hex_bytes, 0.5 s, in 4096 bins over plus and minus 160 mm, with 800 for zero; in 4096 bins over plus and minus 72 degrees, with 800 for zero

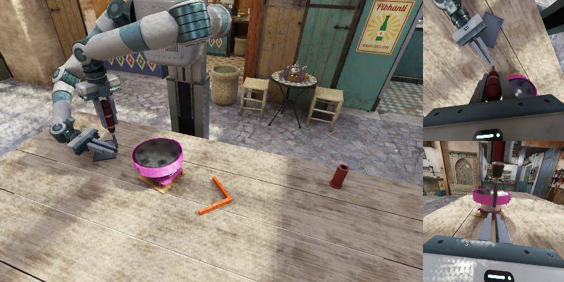R -397 615 761, 94 12 -32, -33 8 -94, 11. L -371 469 749, 1 100 1, 70 -1 72, 30. Base. Camera 698, 1 59 81, 100 -2 0

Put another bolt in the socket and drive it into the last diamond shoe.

7546C068E7CF6D7B61EB24B98FD5CA7FC80E475D8A800800800
